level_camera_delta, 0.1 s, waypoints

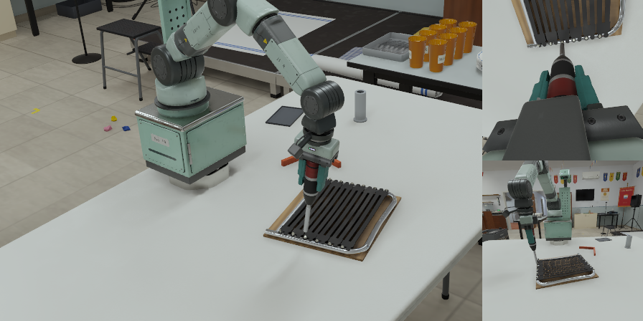R 106 804 1366, -12 99 12, 86 16 -48, 37. Camera 1006, -4 47 88, 100 8 0

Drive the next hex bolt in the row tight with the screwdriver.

R499514502500500499464
